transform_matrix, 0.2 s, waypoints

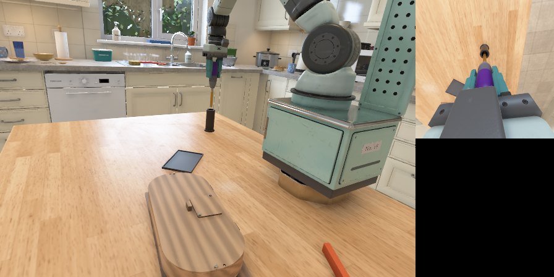R 41 -542 252, 0 -1 -100, -100 -7 0, 34. Camera 606 414 370, -47 -81 -35, -87 48 7
matrix: 0.074 -0.997 0.001 0.041 -0.997 -0.074 -0.013 -0.542 0.013 0.000 -1.000 0.252; gripper: 0.034

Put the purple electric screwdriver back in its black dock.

matrix: 0.074 -0.997 0.001 0.040 -0.997 -0.074 -0.013 -0.542 0.013 0.000 -1.000 0.232; gripper: 0.000
